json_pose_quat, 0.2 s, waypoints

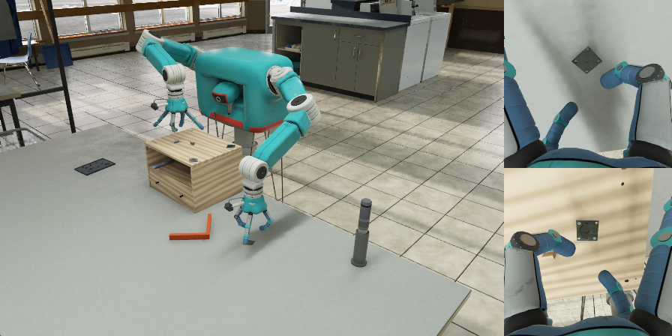R 417 58 1005, 0 0 -100, -84 -54 0, 39, tips 0 -26 111, 95 0 110, 0 26 111, -96 0 109. L 502 547 811, 0 -1 -100, 49 -87 0, 39, tips 0 26 111, 96 0 108, 0 -26 112, -96 0 108. Base. Camera 1349 1373 1588, -64 -63 -43, -70 71 0
{"right": {"position": [0.417, 0.058, 1.005], "rotation": [0.001, -0.876, 0.481, 0.001], "gripper": 0.039, "thumb": [0.000, -0.026, 0.111], "index": [0.095, 0.000, 0.110], "middle": [0.000, 0.026, 0.111], "ring": [-0.096, 0.000, 0.109]}, "left": {"position": [0.502, 0.547, 0.811], "rotation": [0.002, 0.968, 0.252, -0.003], "gripper": 0.039, "thumb": [0.000, 0.026, 0.111], "index": [0.096, 0.000, 0.108], "middle": [0.000, -0.026, 0.112], "ring": [-0.096, 0.000, 0.108]}, "base": [0.000, 0.000, 0.000]}

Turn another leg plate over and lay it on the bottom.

{"right": {"position": [0.425, 0.060, 0.984], "rotation": [0.001, -0.686, 0.728, 0.001], "index": [0.096, 0.000, 0.108], "ring": [-0.097, 0.000, 0.109]}, "left": {"rotation": [0.005, 0.968, 0.252, -0.002], "gripper": 0.038, "middle": [0.000, -0.027, 0.112], "ring": [-0.095, 0.000, 0.109]}}
